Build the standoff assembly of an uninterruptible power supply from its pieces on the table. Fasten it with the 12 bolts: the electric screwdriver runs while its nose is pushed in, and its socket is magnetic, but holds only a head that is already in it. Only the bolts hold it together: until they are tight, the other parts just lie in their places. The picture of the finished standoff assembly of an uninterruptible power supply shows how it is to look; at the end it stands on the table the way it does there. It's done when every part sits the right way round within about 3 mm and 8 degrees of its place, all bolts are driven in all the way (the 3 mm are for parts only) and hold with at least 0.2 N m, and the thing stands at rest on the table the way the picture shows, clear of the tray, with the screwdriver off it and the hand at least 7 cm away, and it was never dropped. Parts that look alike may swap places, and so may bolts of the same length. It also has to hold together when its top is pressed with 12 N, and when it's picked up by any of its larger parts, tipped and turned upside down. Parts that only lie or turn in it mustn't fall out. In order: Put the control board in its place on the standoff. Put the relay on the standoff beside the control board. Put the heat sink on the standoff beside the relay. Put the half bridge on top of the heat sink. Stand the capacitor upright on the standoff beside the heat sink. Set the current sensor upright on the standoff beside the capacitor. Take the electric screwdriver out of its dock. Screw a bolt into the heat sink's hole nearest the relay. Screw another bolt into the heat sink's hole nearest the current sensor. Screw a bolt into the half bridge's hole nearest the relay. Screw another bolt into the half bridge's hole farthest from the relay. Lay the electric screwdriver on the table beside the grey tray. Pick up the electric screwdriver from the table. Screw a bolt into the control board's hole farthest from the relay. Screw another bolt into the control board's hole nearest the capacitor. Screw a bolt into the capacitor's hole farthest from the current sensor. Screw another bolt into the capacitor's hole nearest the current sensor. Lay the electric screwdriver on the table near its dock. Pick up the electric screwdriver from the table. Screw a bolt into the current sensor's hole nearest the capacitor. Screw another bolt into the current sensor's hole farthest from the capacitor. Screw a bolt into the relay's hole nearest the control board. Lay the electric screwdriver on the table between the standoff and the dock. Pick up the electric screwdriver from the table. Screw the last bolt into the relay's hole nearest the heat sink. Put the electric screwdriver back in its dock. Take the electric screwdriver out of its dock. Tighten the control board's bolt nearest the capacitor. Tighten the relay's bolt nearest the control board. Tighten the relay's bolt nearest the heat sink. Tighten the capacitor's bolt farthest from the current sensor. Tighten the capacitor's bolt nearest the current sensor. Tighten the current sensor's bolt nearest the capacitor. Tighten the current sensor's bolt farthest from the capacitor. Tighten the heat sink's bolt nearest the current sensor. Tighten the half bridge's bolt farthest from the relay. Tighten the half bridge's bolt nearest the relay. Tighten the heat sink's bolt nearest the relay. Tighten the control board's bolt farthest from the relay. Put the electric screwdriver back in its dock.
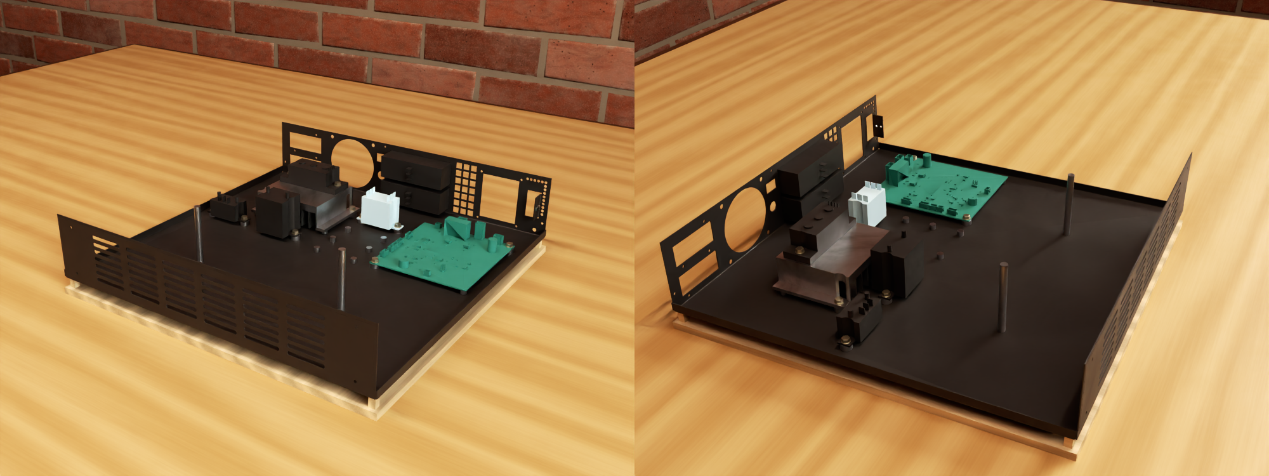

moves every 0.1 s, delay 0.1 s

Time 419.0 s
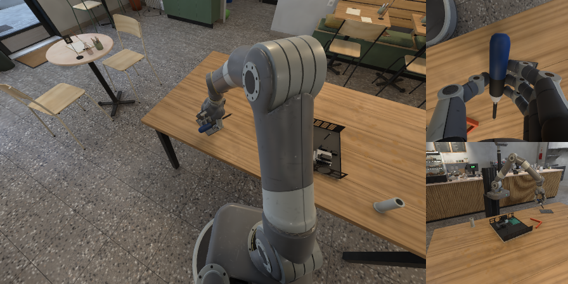C556 R505668395496600507432492573025t500476676i530524677m500525677r470524678e528542311 E512556

R551487497496479484500
R550488497495479484500
R549488496493479484500
R548487495492479484500
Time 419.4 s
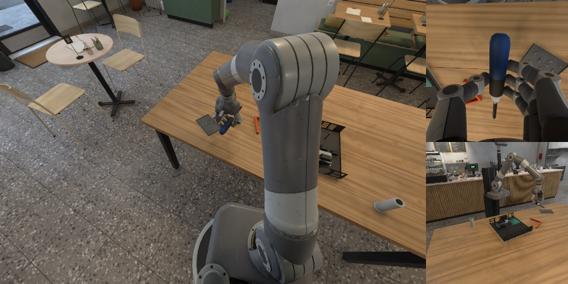C556 R524663393515599503415511551025t500476676i530524677m500525677r470524678e530541310 E512556

R549487494491479483500
R549487492490479483500
R548487491488479484500
R548487489486479484500
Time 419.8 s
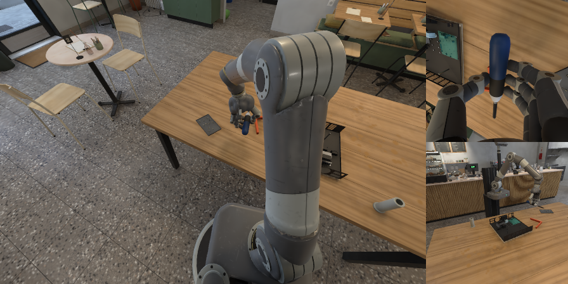C556 R549657390540592497409540514025t500476675i530524677m500525677r470524678e531540309 E512556

R548487489485480484500
R547486488484481484500
R546487488483481484500
R547487486482482485500
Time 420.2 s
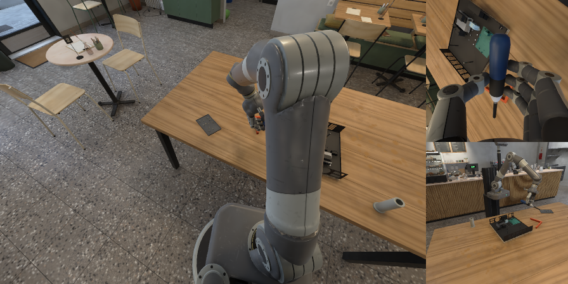C556 R567652386558581493420556481025t500476675i530524677m500525677r470524678e532540309 E512556

R546487485481483485500
R547487483479484485500r500485495
R545487482478485486500
R544487479477486486500
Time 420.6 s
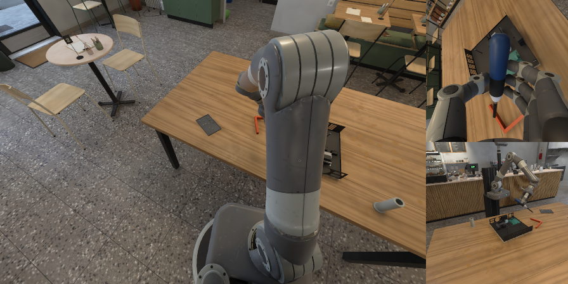C556 R587646379576564488441560445025t500476675i530524677m500525677r470524678e532540309 E512556

R543487476476487486500
R542487475476488486500
R542487476475489486500
R543487475474491487500
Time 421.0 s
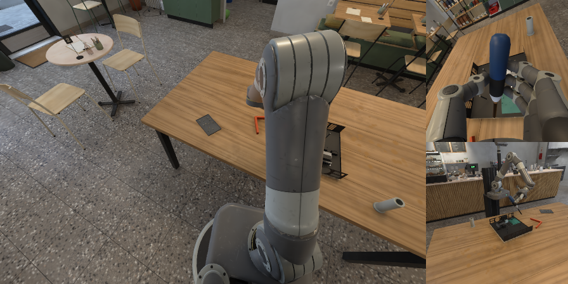C556 R606641368589543485465543417025t500476675i530524677m500525677r470524678e532541310 E512556

R543489474474492487500
R539490476476494488500
R533491480479496489500
R525493485484498492500
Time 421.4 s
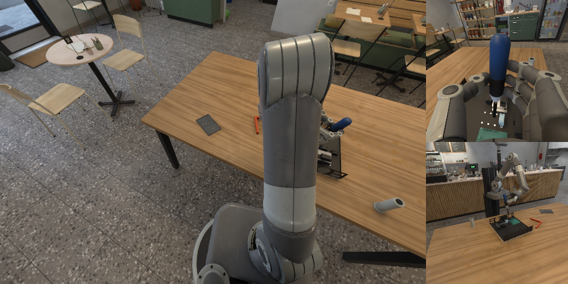C556 R624636358596521483480514403025t500476675i530524677m500525677r470524678e532543314 E512556

R517495490489499495500
R510497494494499497500
hold
R500499499
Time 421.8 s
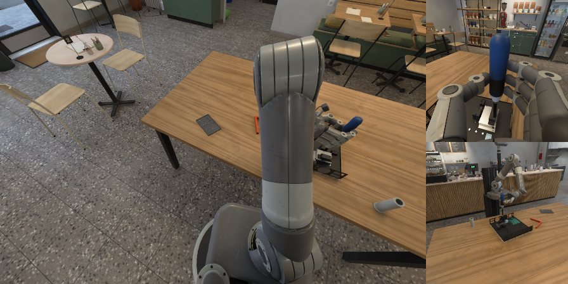C556 R631634354598512483483501402025t500476675i530524677m500525677r470524678e532546317 E512556

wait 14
Ri500489497
hold
hold
hold
hold
hold
R500501501
R499504502499500501500
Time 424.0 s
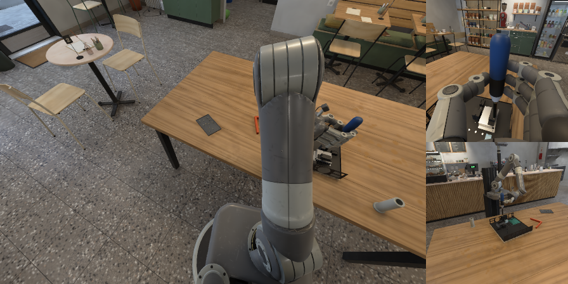C556 R631634354598512483483502402025t500476675i530525677m500525677r470524678e532546317 E512556

R498510503
R497517503500501501500
R497523502
R499525502
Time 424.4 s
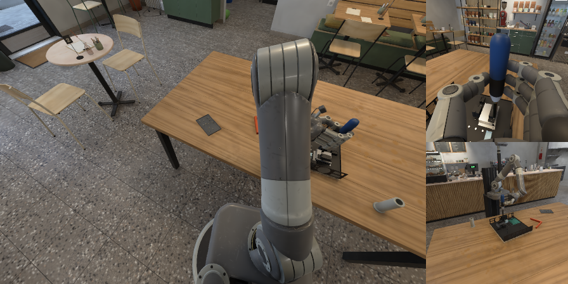C556 R630639355598513482482501402025t500476675i530525677m500525677r470524678e532549321 E512556

R500524500
R500521499
R499514499500499501500
R500508499
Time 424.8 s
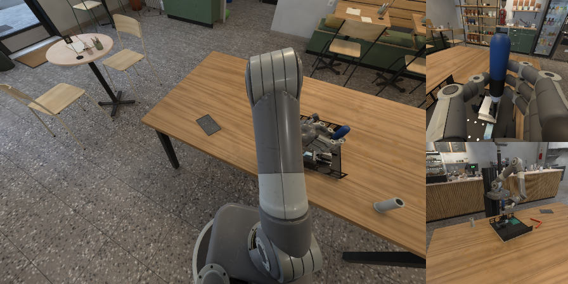C556 R630649356598513482482501402025t500476675i530525677m500525677r470524678e531556328 E512556

R500504499
hold
hold
hold
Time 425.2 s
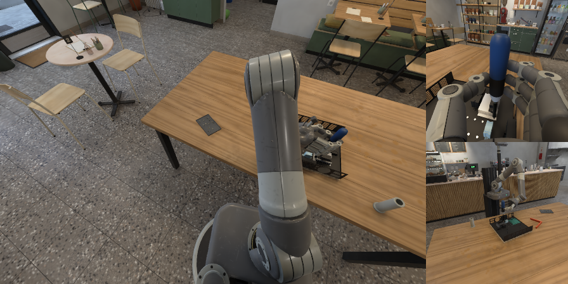C556 R630652355598513483482501402025t500476675i530525677m500525677r470524678e531557329 E512556

hold
R500499500
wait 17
R501500499
R503502499
R503503499
R501504499
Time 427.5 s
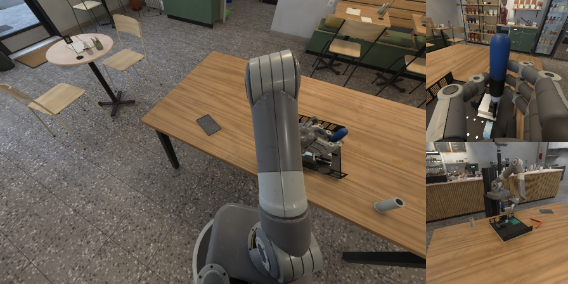C556 R630653355598513483482501402025t500476675i530525677m500525677r470524678e532558329 E512556

R500503499
R500503500
R500502500
R500501500
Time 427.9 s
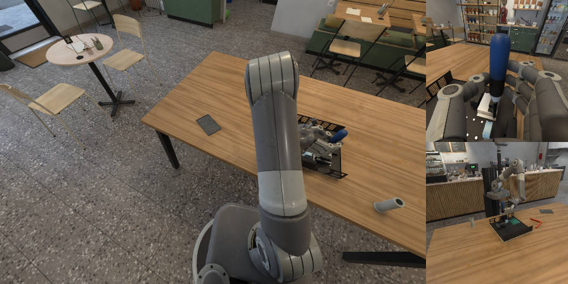C556 R631654355598513483482501402025t500476675i530525677m500525677r470524678e532559330 E512556

hold
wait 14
R500500500
R500501500
R500501500
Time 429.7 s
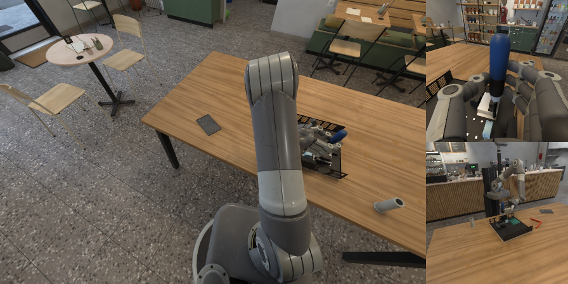C556 R631655355598513483482501402025t500476675i530525677m500525677r470524678e532559331 E512556

R500501499
R500502499
R500502500
R500502500
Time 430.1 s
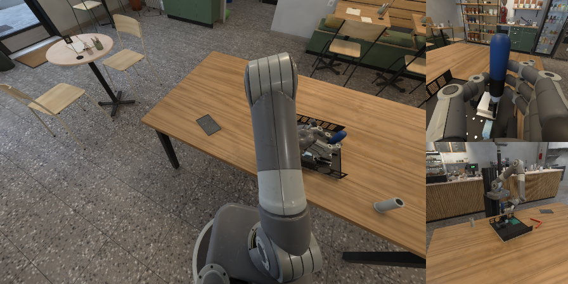C556 R631656355598513483482501402025t500476675i530525677m500525677r470524678e532560331 E512556

R500502500
hold
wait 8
Rr500485494
hold
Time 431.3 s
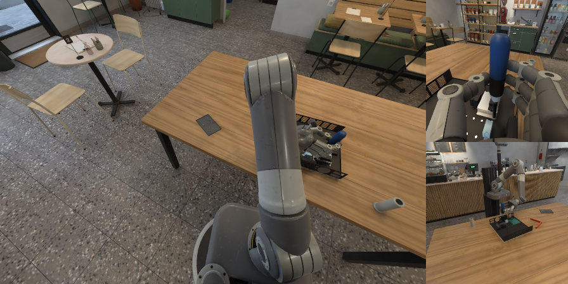C556 R631656355598513482482501402025t500476675i530525677m500525677r470524678e532560332 E512556

hold
Rm500488497r500485495
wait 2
R499500500
R499498500
R499497499
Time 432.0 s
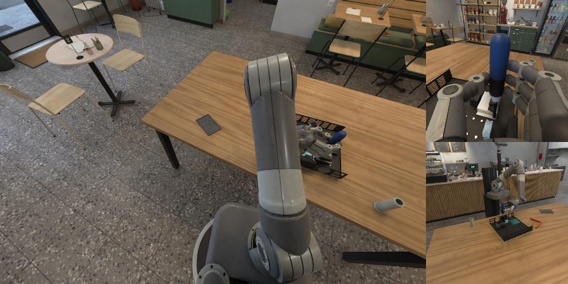C556 R631656355598513483482501402025t500476675i530525677m500525677r470524678e532560331 E512556

hold
R500499500
R500501500
hold
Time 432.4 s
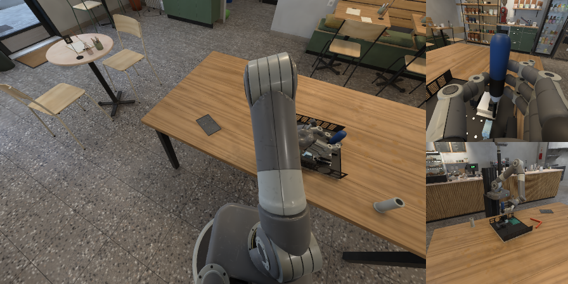C556 R631655355598513483482501402025t500476675i530525677m500525677r470524678e532560331 E512556

R500501499
R500501500
hold
Ri500488496
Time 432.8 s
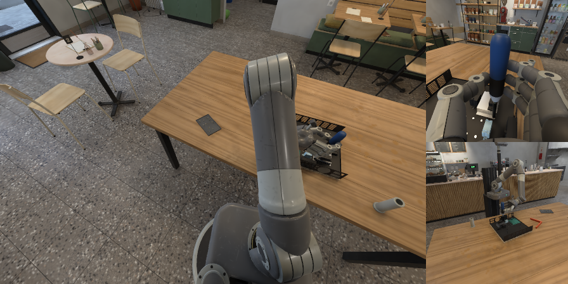C556 R631656355598513483482501402025t500476675i530525677m500525677r470524678e532560331 E512556

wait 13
R500498500
R500497500
hold
R500499500
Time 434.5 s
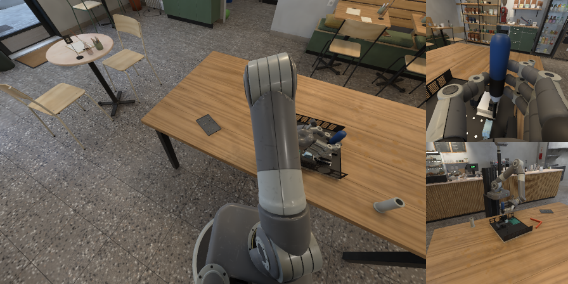C556 R631656355598513483482500402025t500476675i530525677m500525677r470524678e532560331 E512556

R501501500
hold
R500501500
hold
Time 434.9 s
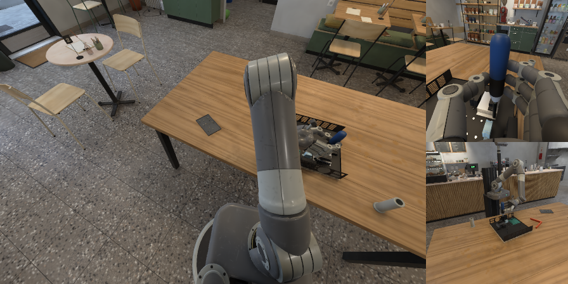C556 R631656355598513483482501402025t500476675i530525677m500525677r470524678e532560331 E512556

hold
R500501499
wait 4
R500500500
hold
hold
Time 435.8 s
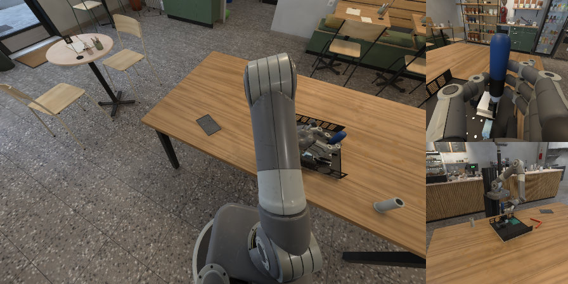C556 R631656355598513483482501402025t500476675i530525677m500525677r470524678e532560331 E512556

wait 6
R500501500
hold
R499502500
R499503500m500488496
hold
R500502501
R500502501
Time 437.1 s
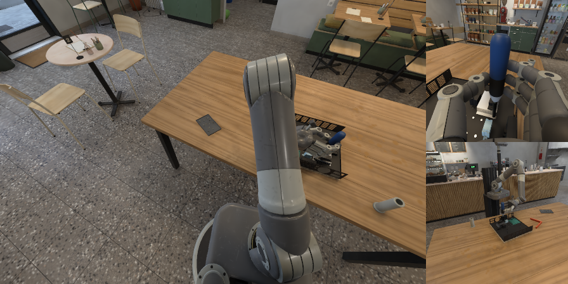C556 R630657355598513483482501402025t500476675i530525677m500525677r470524678e532561332 E512556

hold
R500502500
R500503500
hold
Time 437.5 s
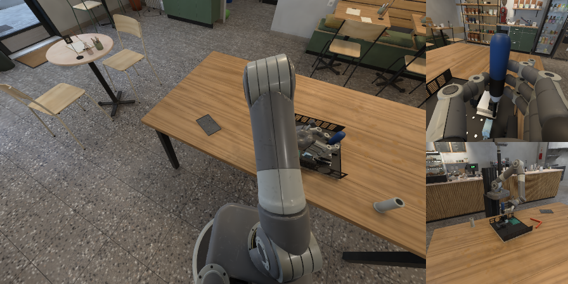C556 R630657355598513482482501402025t500476675i530525677m500525677r470524678e532561332 E512556

hold
hold
hold
hold
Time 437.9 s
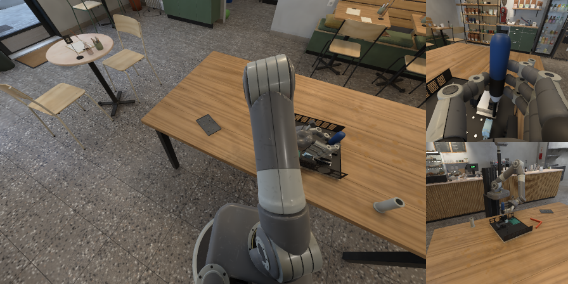C556 R630657355598513483482501402025t500476675i530525677m500525677r470524678e532561332 E512556

R500503500
hold
R500502501
R500500501
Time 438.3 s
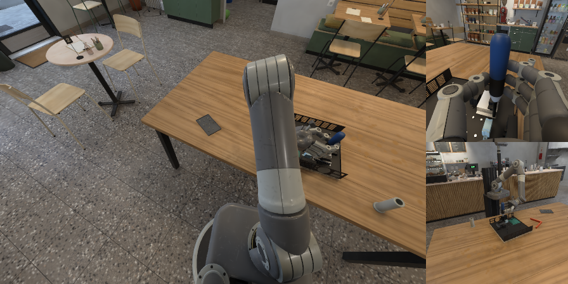C556 R631657355598513483482501402025t500476675i530525677m500525677r470524678e532561332 E512556

R500498500
R501498500
hold
hold
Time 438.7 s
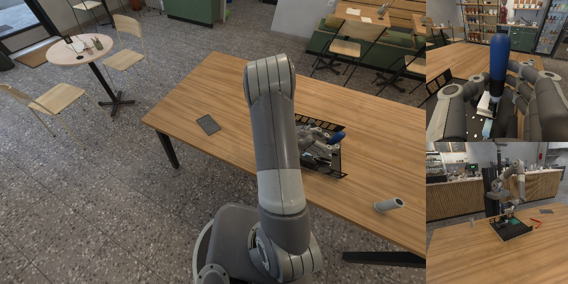C556 R631657355598513483482501402025t500476675i530525677m500525677r470524678e532561332 E512556

hold
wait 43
R500500500
R500498500
R500496500
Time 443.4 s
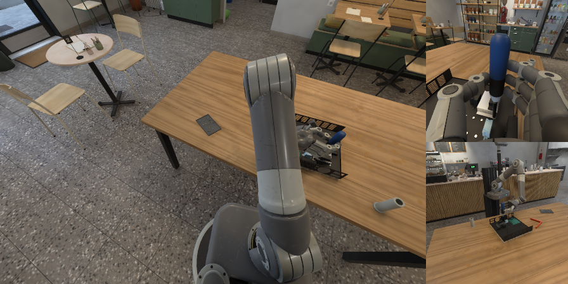C556 R631657355598514483482500402025t500476675i530525677m500525677r470524678e532560332 E512556

R500492500
R499487500
R498482500
R499476500
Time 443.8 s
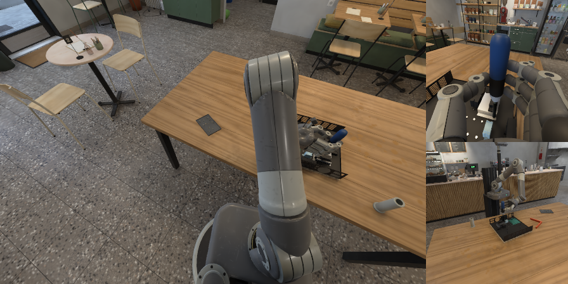C556 R630653355598514483482500402025t500476675i530525677m500525677r470524678e531558330 E512556

R499471500
R499467500
R500464499
R500464500501501500500
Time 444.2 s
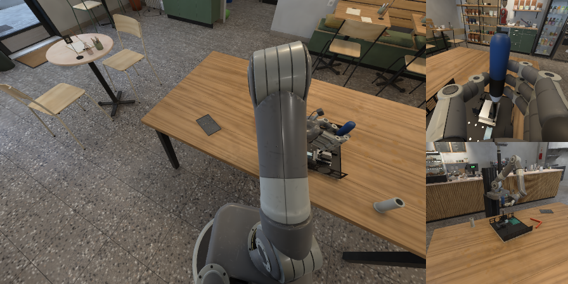C556 R630638355598514483482500402025t500476675i530525677m500525677r470524678e531548319 E512556

R498467502503501501500
R494474506508501503500
R489482509513501505500
R484490512518502508500
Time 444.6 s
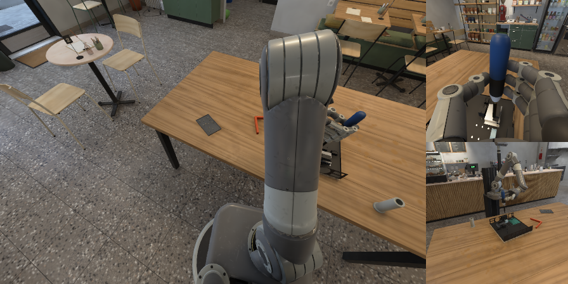C556 R627626358596521483481511402025t500476675i530525677m500525677r470524678e533539308 E512556

R479497515523504512500
R477501517525506514500
R477503518526507514500
R477504519526508515500
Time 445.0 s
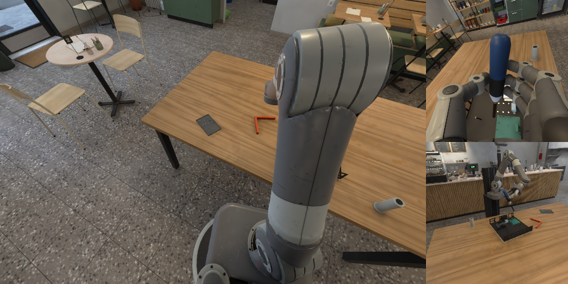C556 R617627365589544488468541415025t500476675i530525677m500525677r470524678e536534299 E512556

R476504518525510516500
R476505518524511516500
R477505519523512517500
R478505519522514517500
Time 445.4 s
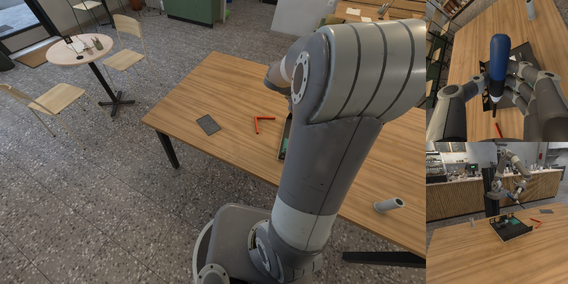C556 R607629373574567495444558441025t500476675i530525677m500525677r470524678e540531294 E512556

R477506519522515518500
R476507518521515518500
R476506517519516519500
R476505517518517520500
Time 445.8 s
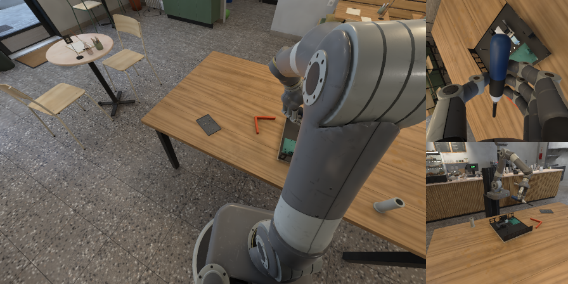C556 R596632381554584504419553476025t500476675i530525677m500525677r470524678e542531292 E512556

R474507516517517520500
R473507514516518520500
R472505512514519521500
R472505511512519521500
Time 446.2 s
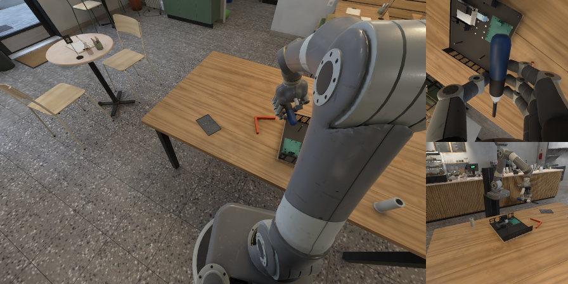C556 R584636388529595514405528512025t500476675i530525677m500525677r470524678e545530291 E512556

R473506511511519522500
R473506511510520523500
R473506512509520523500
R472507512507520524500
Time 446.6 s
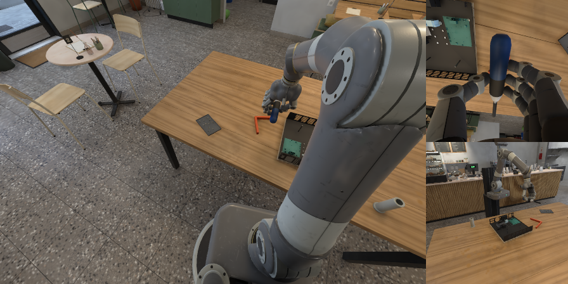C556 R574638393506597522408497539026t500476675i530525677m500525677r470524678e546530290 E512556

R472507512505519525500
R473507513504519525500
R472508514503519525500
R471508514501519525500
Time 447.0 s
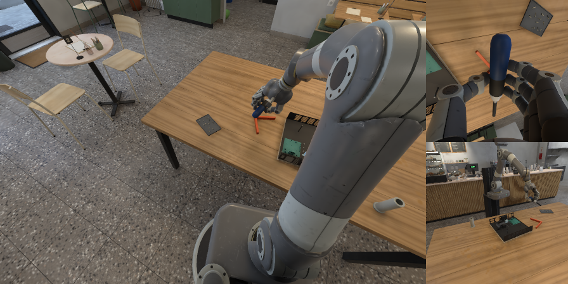C556 R561641399479593532431463562026t500476676i530525677m500525677r470524678e549531293 E512556

R470508512500518526500
R467508511499517527500
R466509511497516527500
R465510512496515527500
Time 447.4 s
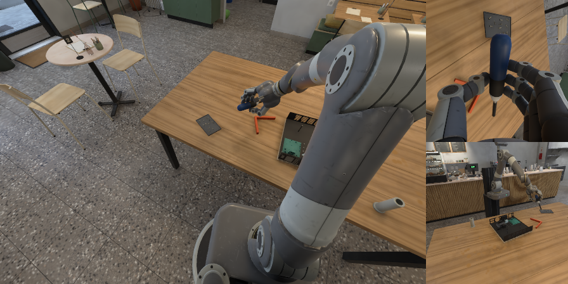C556 R547645405455580540468445577026t500476676i530525677m500525677r470524678e553534299 E512556

R463509512495515528500e506513522
R464508511494514528500
R463509512493512528500
R464510513491511528500
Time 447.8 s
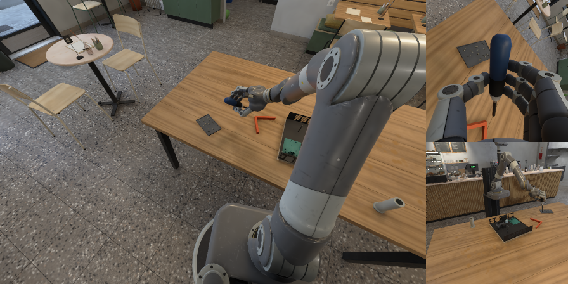C556 R530648411435561545509447584026t500476676i530525677m500525677r470524678e556539308 E512556

R464510513490510529500
R464509513490509529500
R465509512490508529500
R467509512490506527500
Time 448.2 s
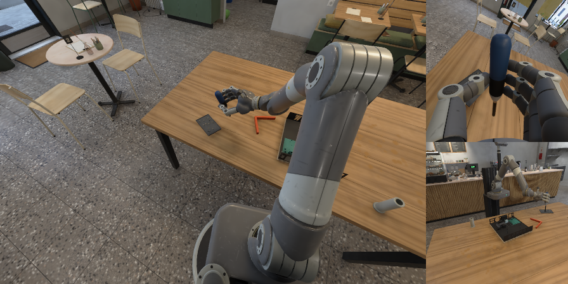C556 R514652417421537548540471587026t500476676i530525677m500525677r470524678e560549320 E512556

R470509511491504524500
R477507508493502519500
R484504504495501513500
R491502502497501507500
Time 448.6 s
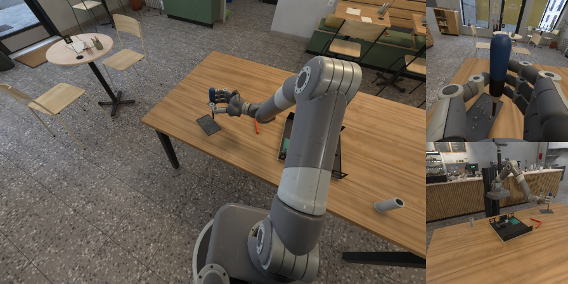C556 R502655422415516549549497587026t500476675i530525677m500525677r470524678e563561331 E512556

hold
R499500499500500501500
hold
hold
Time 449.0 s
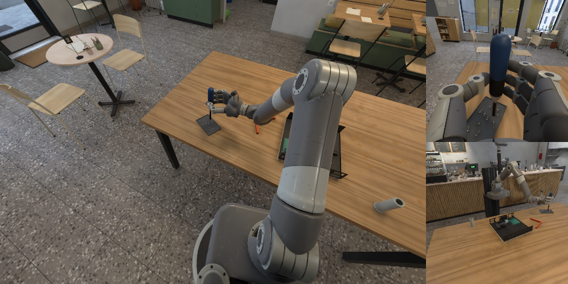C556 R501656422414514550550500587026t500476675i530525677m500525677r470524678e563564333 E512556

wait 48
R502501499
R504504499
R506508498
R507510498
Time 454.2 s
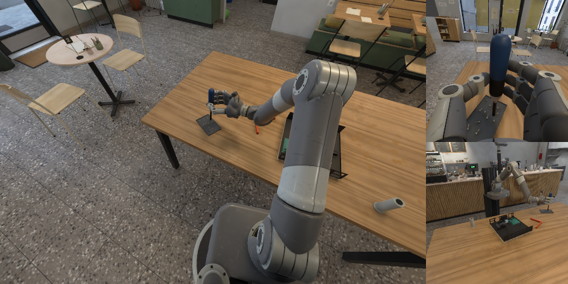C556 R502658421414514549550500587026t500476675i530525677m500525677r470524678e564565334 E512556

R506510498
R503507499
R501504500
R500502500
